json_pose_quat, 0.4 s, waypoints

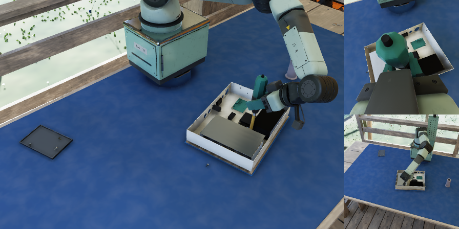R 451 -31 145, -75 0 -66, 0 100 0, 38. Camera 876 -760 830, -55 49 -68, 67 74 0
{"arm": {"position": [0.451, -0.031, 0.145], "rotation": [0.409, 0.001, -0.912, 0.001], "gripper": 0.038}}

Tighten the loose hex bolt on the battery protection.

{"arm": {"position": [0.451, -0.032, 0.141], "gripper": 0.028}}
